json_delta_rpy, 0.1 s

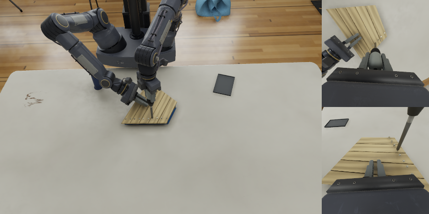R 473 68 48, 21 79 -57, 97 -25 0, 10. L 563 101 196, 0 0 -100, 82 58 0, 33. Base. Camera 1290 173 1011, -63 -2 -77, 1 100 -4

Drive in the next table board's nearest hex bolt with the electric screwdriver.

{"left": {"position": {"x": -0.2, "y": 0.3, "z": -2.9}, "grip": 0.21}}
